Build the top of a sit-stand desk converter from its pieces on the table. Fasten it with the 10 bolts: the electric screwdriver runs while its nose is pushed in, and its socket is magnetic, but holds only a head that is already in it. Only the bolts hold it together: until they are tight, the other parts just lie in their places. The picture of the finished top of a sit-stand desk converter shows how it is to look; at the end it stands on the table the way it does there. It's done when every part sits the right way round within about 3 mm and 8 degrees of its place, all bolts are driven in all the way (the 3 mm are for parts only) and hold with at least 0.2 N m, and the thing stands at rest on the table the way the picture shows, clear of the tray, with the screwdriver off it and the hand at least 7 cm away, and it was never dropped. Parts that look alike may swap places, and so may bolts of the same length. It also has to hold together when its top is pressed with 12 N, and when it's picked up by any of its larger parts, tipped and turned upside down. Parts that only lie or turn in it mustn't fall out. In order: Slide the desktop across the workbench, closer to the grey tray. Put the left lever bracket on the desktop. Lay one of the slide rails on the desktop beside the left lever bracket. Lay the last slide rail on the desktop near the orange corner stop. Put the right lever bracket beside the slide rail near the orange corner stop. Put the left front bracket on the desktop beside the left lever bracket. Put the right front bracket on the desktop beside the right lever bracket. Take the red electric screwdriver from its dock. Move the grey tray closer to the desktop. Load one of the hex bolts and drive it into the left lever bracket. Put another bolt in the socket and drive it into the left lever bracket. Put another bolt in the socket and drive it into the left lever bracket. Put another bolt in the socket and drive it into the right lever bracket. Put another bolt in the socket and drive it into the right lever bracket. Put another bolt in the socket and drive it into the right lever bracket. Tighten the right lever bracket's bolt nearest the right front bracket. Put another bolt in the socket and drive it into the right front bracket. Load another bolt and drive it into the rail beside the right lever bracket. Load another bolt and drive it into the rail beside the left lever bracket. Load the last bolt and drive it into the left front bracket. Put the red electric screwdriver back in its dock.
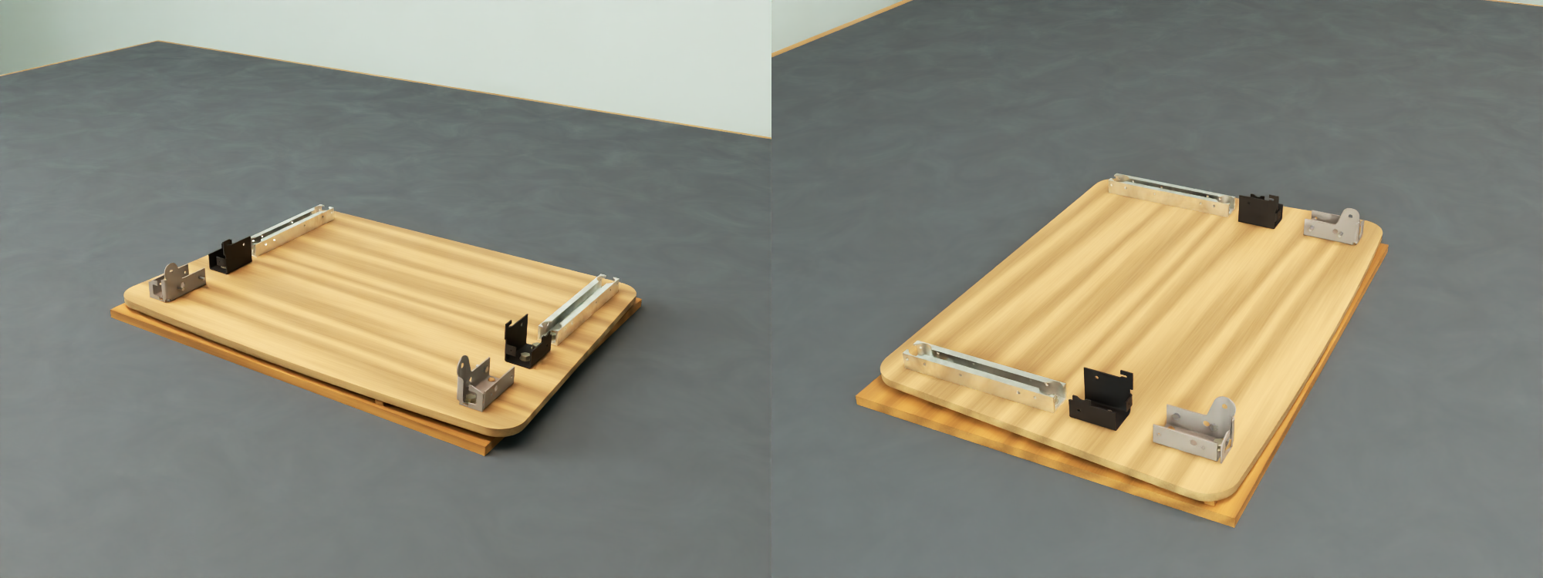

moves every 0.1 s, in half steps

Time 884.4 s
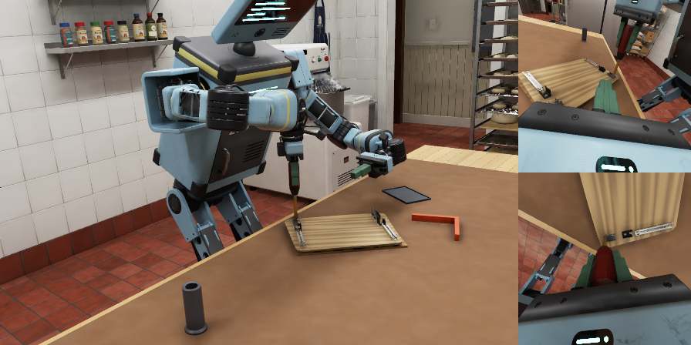C517 R522610597500600501503501400030e480542532 L570613617423517439438500578000e580603721

R500502500 L498506490504500494500
L495510481510500488500
R500504500 L490516468519500476500
R500508500 L483522457526500467500
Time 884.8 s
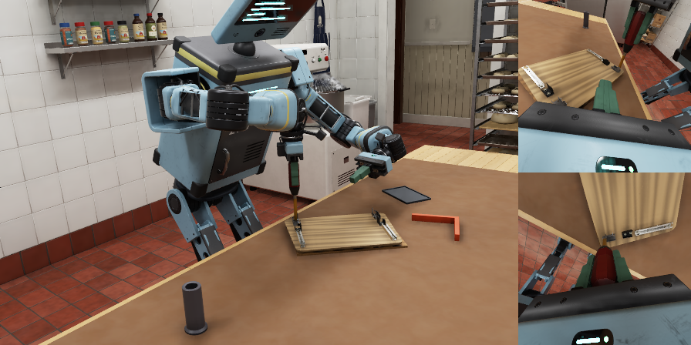C517 R522610597501600501503501400030e480542532 L568616612426534442438500579000e583601718

L481528450531500463500
R500508500 L481532445534500459500
L484532442535500457500
R500508500 L489534449531500458500
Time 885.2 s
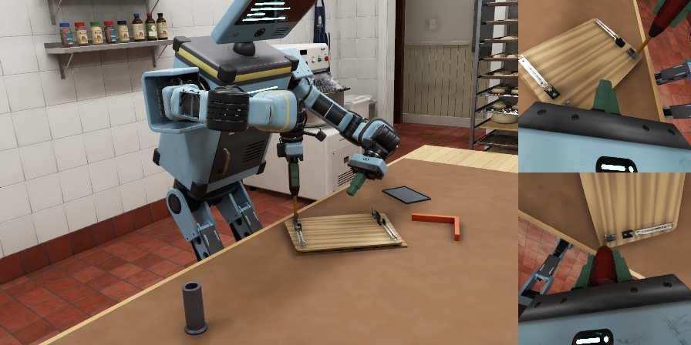C517 R522611597501600501503501400030e480542532 L563623600442568455439500579000e589596703

L491536459525498465500
R502506499 L493538471520498473500
L495542482513500484500
L496542491505500492500
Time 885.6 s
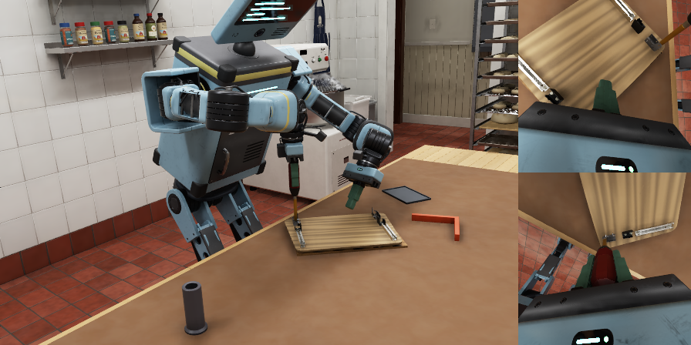C517 R522611597500600501504501400030e480542532 L562632594455582464438500579000e590595690

R501506502 L499540496
R501508502 L500532500
L501524502
L501516502
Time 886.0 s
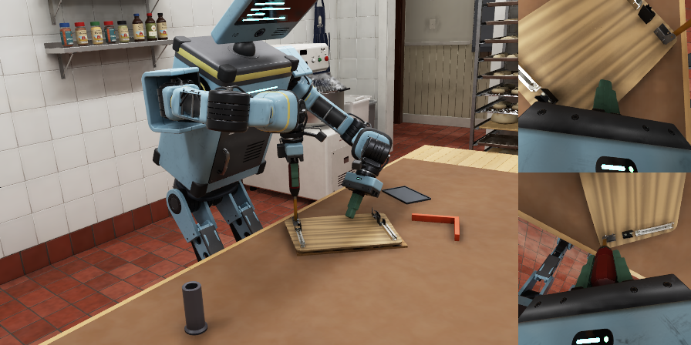C517 R522611597500600501503501400030e481543533 L562638594456582464438501578000e588597690

L500510500
R500506500 L500508500
hold
hold
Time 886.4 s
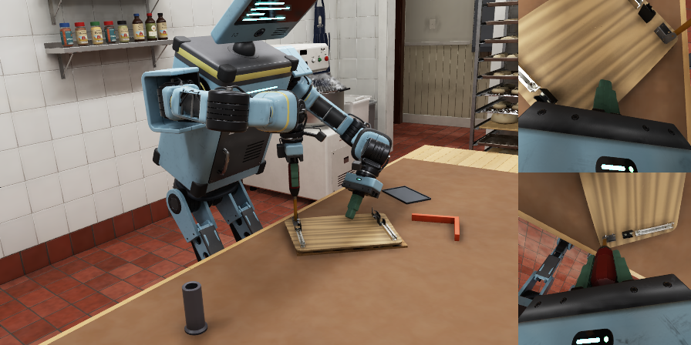C517 R522611597501600501504501400030e480543533 L562639594456582464438501579000e588598690

hold
hold
R502508499
hold
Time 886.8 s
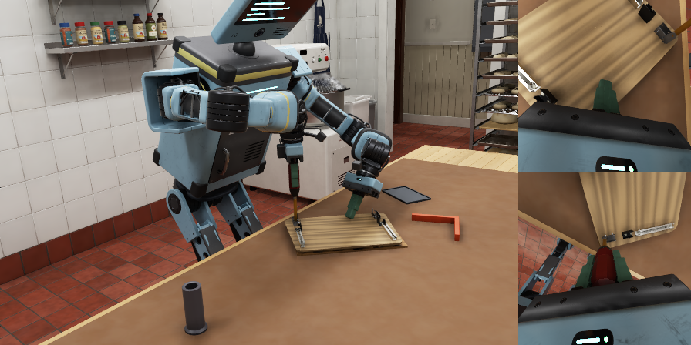C517 R522611597501600501504501400030e480543533 L562639594456582464438501579000e588598691

hold
hold
hold
hold
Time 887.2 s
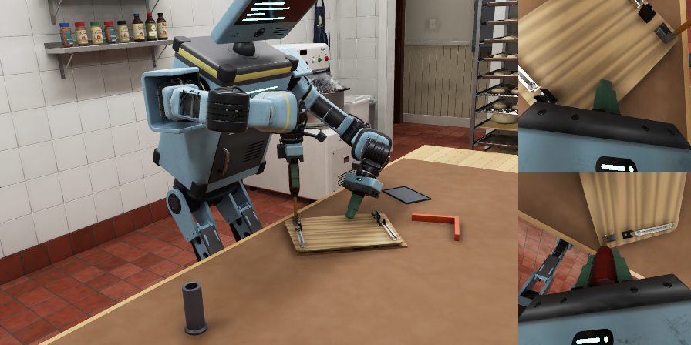C517 R522611597501600501504501400030e480543533 L562639594456582464438501579000e588598691

hold
R500508500
hold
hold
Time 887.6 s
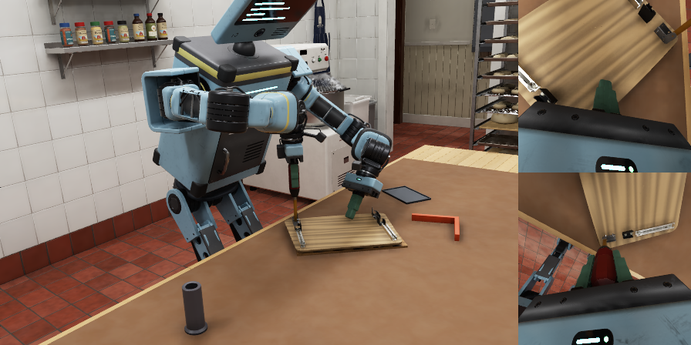C517 R522612597501600501504501400030e480543533 L562639594456582464438501579000e588598691

hold
hold
hold
hold
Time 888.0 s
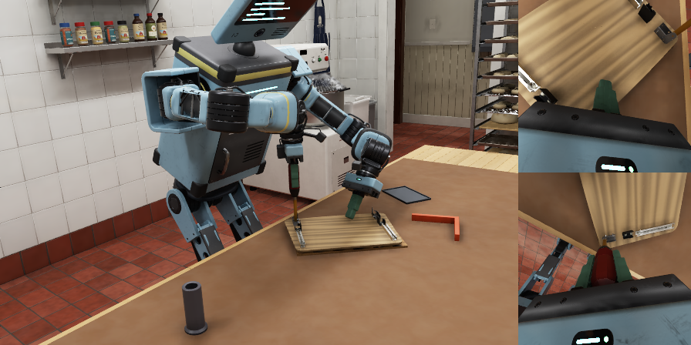C517 R522612597501600501504501400030e481543533 L562639594456582464438501579000e588598691

hold
R500508500
hold
hold
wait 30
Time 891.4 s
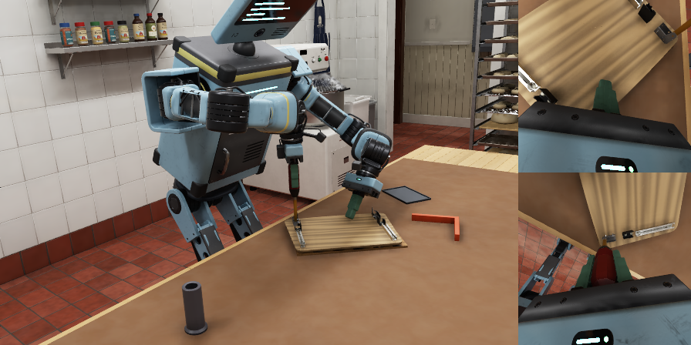C517 R522612597501600501503501400030e480543533 L562639594456582464438501579000e588598690

hold
hold
hold
hold
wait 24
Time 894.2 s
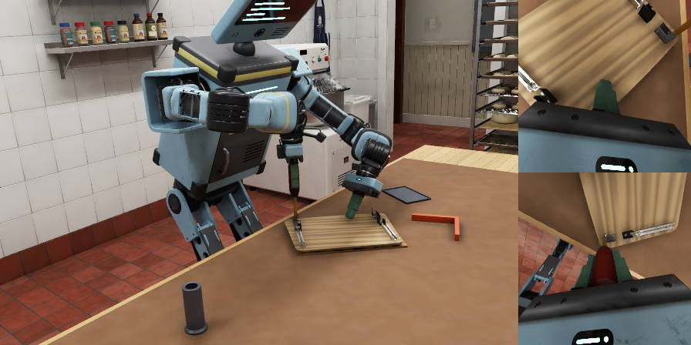C517 R522612597501600501503501400030e480543533 L562639594456582464438501579000e588598690

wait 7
R502506499
R502504499502498499500
R500498500502494499500
R500490500500494500500
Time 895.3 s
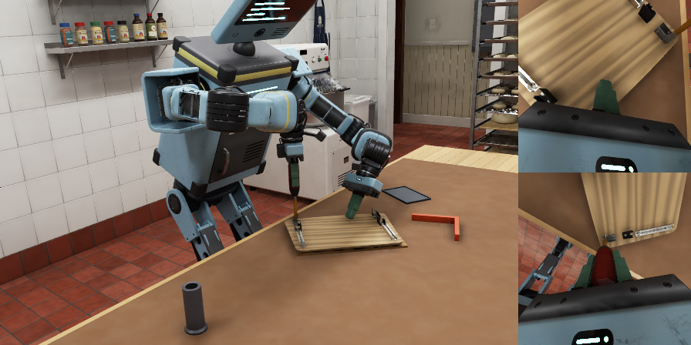C517 R522611597501600501506501400030e480543532 L562639594456582464438501579000e588598690

R500476500500496500500
R499456498500496500500 L500506500
R499440498 L499498498
R500432500e494454500 L502486499502500499514
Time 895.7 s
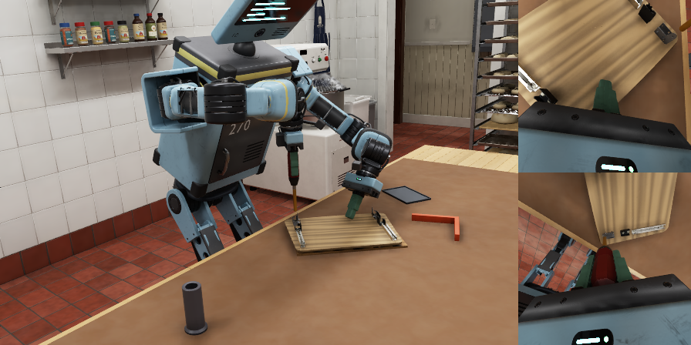C517 R522602597501600501508501400030e479538532 L562639594456582464438501578000e588598690

R498426501 L504466505502502499508
R496424495 L509454513506502500526e519472499
R490434480 L522446524512504498500
R481450462 L533446535516506498540
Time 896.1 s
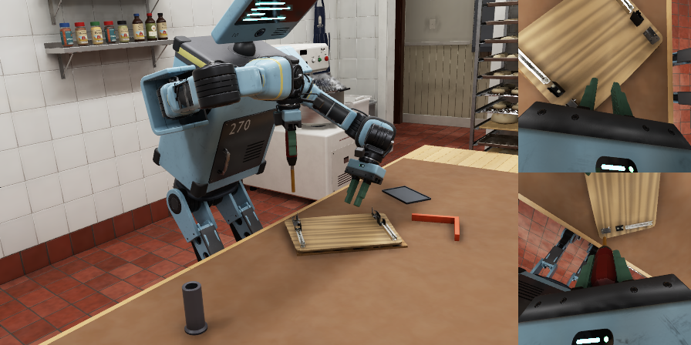C517 R521587595501600501508500400030e475528532 L564629597456584469440498580026e592592690

R470472445 L543448544523508498500
R465486430 L550444552526510496540
R458492420500502500500 L553444555528510496529
R455494417 L554442556528508496536
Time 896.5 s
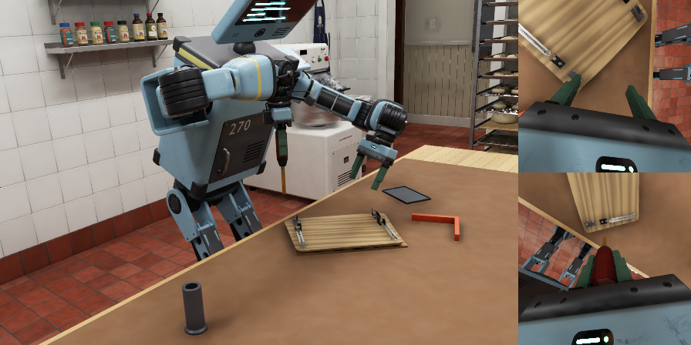C517 R513582580501600501508501400030e457529525 L575617607457590488444484582082e598583690

R456494418e402510484 L554442556525508493500
R459496417 L558444555521506488514e529430514
R459494415500502500500 L561448554514502482500e532410533
R458494413 L568448553506500476500
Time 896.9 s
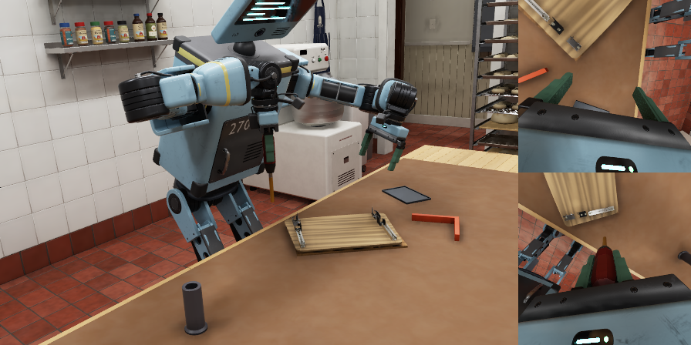C517 R502581559502600502507501400030e435531523 L589603621468595503445478580110e604568694

R456500414 L565458557503498473500e516442554
R461496414 L566456554497498469500e512440560
R461496416498502501500 L565458552497498469500
R459496417 L561464547496496472500
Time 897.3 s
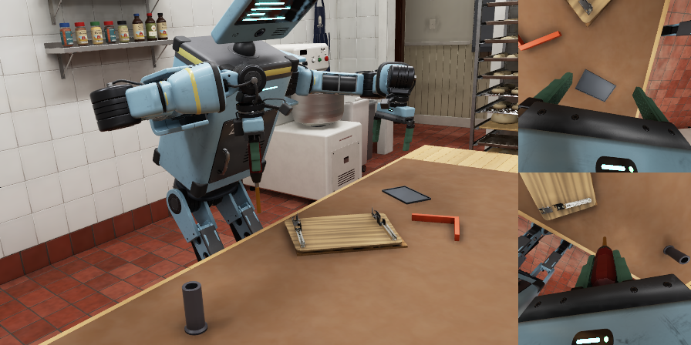C517 R493581540501600501506501400030e419536525 L604594633490599501440493580110e606556706

R459496415 L548470535498496477500
R457496416 L533476526498498484500
R457494416 L518486514499500492500
R459494415498502501500 L508494505500500496500
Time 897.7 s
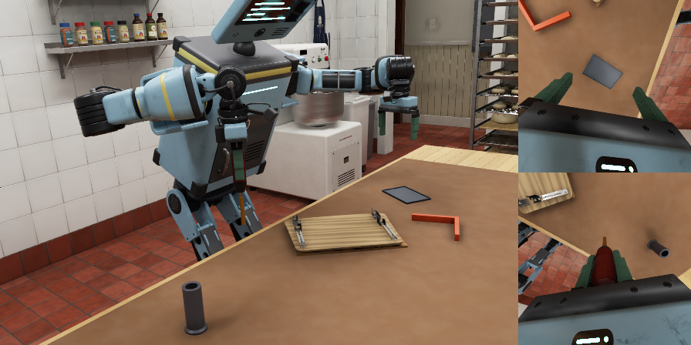C517 R485580523502600501506501400030e408539529 L610589637500600499438501579110e606553713

R459494417 L503500501
R458494418
R460494419
R460494419500502500500
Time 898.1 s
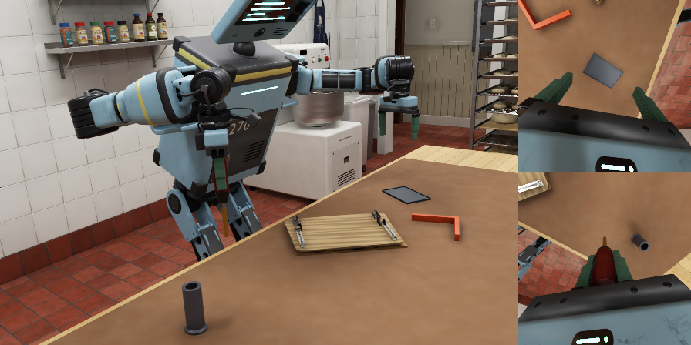C517 R475579503501600501505501400030e404540530 L610589638501600500438501579110e606553713

R459494417e496494501 L500500500
R459494417
R459492417
R462496418
